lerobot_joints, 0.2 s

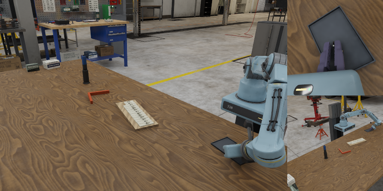R joints -34 69 -10 64 -56 117 -66, 552 191 18, -41 -70 -59, -86 51 0, 10. Torso joints 455. Base. Camera 1273 510 551, -58 -71 -40, -77 63 0
{"j1.pos": -34.4, "j2.pos": 68.7, "j3.pos": -10.1, "j4.pos": 63.9, "j5.pos": -56.1, "j6.pos": 116.9, "j7.pos": -66.2, "grip.pos": 14, "t1.pos": 454.7, "forward.pos": 0.0, "left.pos": 0.0, "turn_left.pos": 0.0}

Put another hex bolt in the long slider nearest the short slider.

{"j1.pos": -34.4, "j2.pos": 68.9, "j3.pos": -10.0, "j4.pos": 63.8, "j5.pos": -56.0, "j6.pos": 116.8, "j7.pos": -66.1, "grip.pos": 8, "t1.pos": 454.7, "forward.pos": 0.0, "left.pos": -0.1, "turn_left.pos": 0.0}
